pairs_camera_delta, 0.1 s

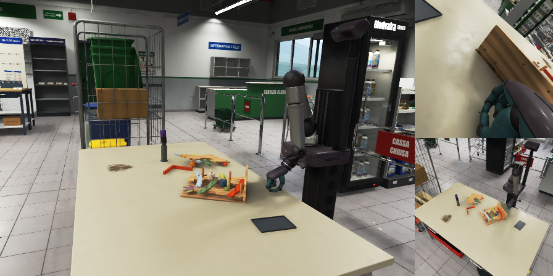R 331 271 1429, -6 98 21, -98 -1 -20, 0, tips 18 41 105, 19 54 107, 6 45 63, -10 43 56, -22 41 51. Base. Camera 573, 3 -98 -22

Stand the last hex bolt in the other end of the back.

position x=+1 y=-7 z=-2 thumb thumb_x=+1 thumb_y=+5 thumb_z=-2 index index_x=+1 index_y=-5 index_z=-2 middle middle_x=+0 middle_y=+1 middle_z=-1 ring ring_x=+0 ring_y=+0 ring_z=+0 little little_x=+0 little_y=+0 little_z=+0 | base forward=+0 left=+0 turn_left=+0.0
